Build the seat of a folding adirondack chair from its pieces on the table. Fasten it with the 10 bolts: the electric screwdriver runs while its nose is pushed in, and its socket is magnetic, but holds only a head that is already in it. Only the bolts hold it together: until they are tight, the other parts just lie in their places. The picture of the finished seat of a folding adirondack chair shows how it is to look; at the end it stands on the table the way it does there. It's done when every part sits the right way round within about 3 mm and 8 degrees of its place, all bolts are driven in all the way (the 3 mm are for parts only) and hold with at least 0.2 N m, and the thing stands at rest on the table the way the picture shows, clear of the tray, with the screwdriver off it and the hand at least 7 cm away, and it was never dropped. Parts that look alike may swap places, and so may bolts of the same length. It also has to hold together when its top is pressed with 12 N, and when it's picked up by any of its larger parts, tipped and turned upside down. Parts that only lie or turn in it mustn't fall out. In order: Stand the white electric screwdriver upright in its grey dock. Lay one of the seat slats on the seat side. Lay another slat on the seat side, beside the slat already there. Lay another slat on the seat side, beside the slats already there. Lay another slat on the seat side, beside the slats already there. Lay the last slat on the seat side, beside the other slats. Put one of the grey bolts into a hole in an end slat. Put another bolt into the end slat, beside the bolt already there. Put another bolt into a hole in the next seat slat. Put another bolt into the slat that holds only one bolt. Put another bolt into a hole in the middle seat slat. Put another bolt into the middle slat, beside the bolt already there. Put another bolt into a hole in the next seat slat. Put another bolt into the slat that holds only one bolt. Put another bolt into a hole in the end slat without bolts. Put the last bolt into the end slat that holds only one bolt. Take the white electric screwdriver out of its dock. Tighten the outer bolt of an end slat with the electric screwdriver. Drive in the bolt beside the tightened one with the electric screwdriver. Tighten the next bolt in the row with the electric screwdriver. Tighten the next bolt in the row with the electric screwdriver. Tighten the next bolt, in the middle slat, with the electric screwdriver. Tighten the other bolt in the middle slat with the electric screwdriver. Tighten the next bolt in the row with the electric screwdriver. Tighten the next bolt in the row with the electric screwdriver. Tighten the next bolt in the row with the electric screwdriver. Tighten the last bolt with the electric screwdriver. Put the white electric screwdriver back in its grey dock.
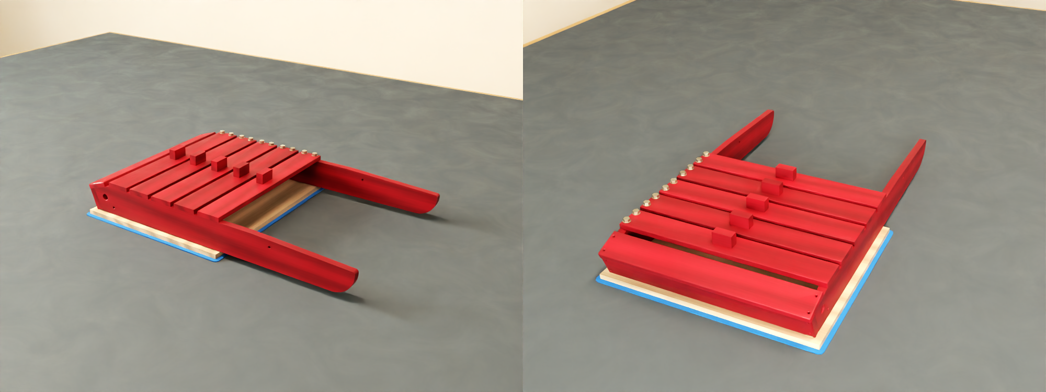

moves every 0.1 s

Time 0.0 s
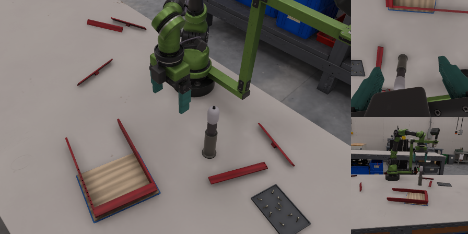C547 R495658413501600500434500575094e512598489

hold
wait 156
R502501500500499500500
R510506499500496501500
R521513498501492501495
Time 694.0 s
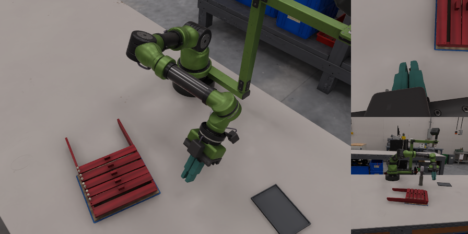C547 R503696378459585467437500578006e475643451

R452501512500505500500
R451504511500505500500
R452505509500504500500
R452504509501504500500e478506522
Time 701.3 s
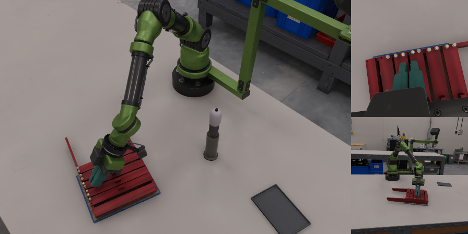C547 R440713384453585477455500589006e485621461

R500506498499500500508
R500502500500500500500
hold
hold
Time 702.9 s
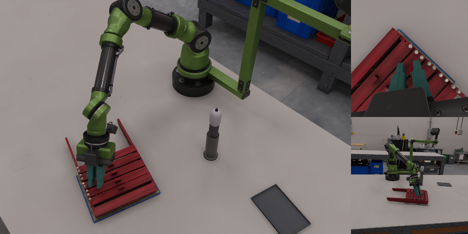C547 R441712382493591460401497510014e463628475

R503500500505461499500
R503501501505463499500
R502501501504470499500
R502501501503478499500
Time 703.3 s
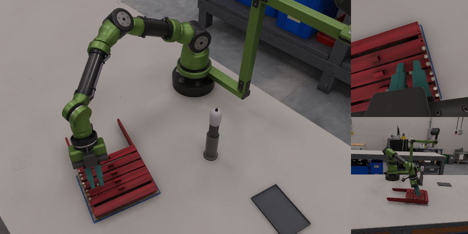C547 R442712383513594467408500462014e456639474

R502500501502487500500
hold
hold
hold
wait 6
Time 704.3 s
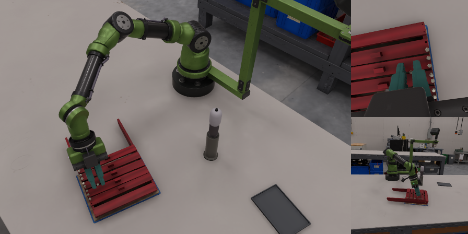C547 R443712383515594470411500455014e456640473

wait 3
R500501500
R499504501
R499506501
R499506500e496506501
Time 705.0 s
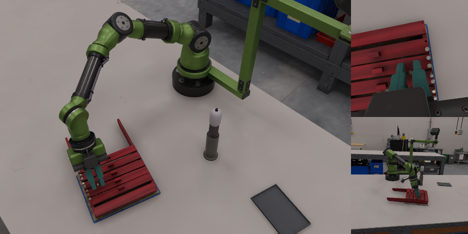C547 R442713383515594469411500455014e456641473

R500505500
R499504500
hold
R500501500
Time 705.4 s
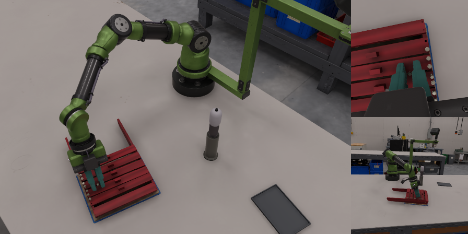C547 R442715383515594470411500455014e455643473

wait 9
R500500500500500500486
hold
hold
hold
hold
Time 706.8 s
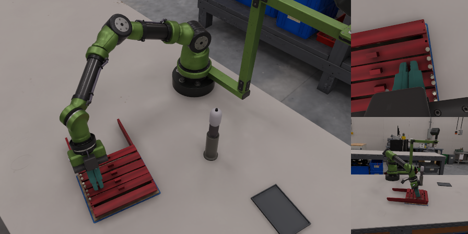C547 R442715383515594470411500455005e455643473

hold
R500499500
R500496500
R500493500
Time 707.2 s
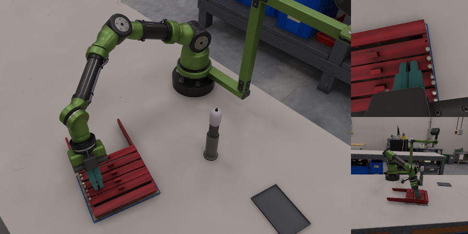C547 R442714383515594470411500455005e455642473

R500491500
R500490500
R501490500
R500492496
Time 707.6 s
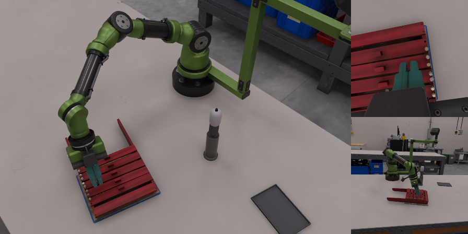C547 R442710383515594469411500455005e456640473

R498495485
R498497476
R498498472
R498500474
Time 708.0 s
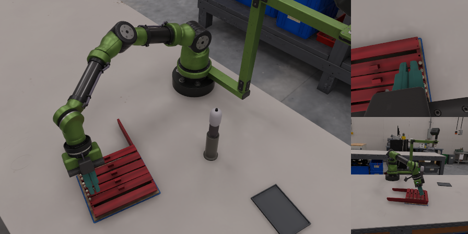C547 R441708374516594470411500455005e459646464

R499503481
R500505489
hold
hold
